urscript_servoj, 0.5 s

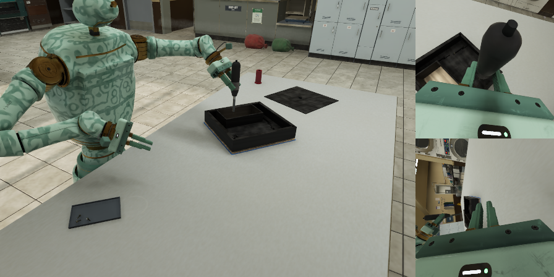R joints 45 68 -58 141 19 -49 -39, 484 -166 887, 77 48 -41, -12 -52 -84, 10. L joints 94 52 -70 115 78 -94 86, 627 225 1007, 74 -5 -67, -6 -100 0, 35. Torso joints 222. Base. Camera 1088 -805 1407, -43 75 -50, 87 50 0
servoj([0.7776, 1.1929, -1.0180, 2.4685, 0.3401, -0.8476, -0.6873]) # right
rq_move(232) # right
servoj([1.6485, 0.8993, -1.2155, 2.0078, 1.3628, -1.6394, 1.5032]) # left
rq_move(174) # left
set_torso([0.222])
set_base([0.000, 0.000, 0.0000])

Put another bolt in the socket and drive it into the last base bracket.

servoj([0.6770, 1.2676, -0.8458, 2.4745, 0.5625, -1.0347, -0.0278]) # right
servoj([1.5821, 0.9664, -1.1535, 1.7074, 1.2974, -1.4083, 1.1919]) # left
rq_move(195) # left
set_base([0.000, 0.000, 0.0002])
